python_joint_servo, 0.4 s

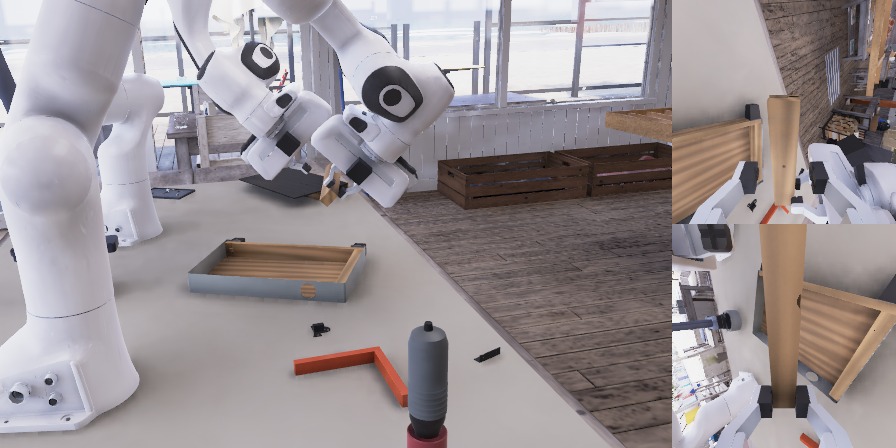R joints 12 25 12 108 26 81 -65, 496 -68 189, -65 27 -71, 72 -11 -69, 18. L joints 50 -1 -15 143 -104 19 23, 475 52 223, 71 -11 -69, 65 -28 71, 44. Camera 260 -1189 486, 19 93 -31, 98 -21 -4
right.servo_j([0.216, 0.437, 0.205, 1.888, 0.455, 1.418, -1.135])
right.gripper.move(0.018)
left.servo_j([0.876, -0.017, -0.265, 2.491, -1.811, 0.337, 0.402])
left.gripper.move(0.044)

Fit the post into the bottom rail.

right.servo_j([0.216, 0.436, 0.206, 1.890, 0.457, 1.417, -1.137])
right.gripper.move(0.000)
left.servo_j([0.837, -0.062, -0.287, 2.543, -1.572, 0.391, 0.184])
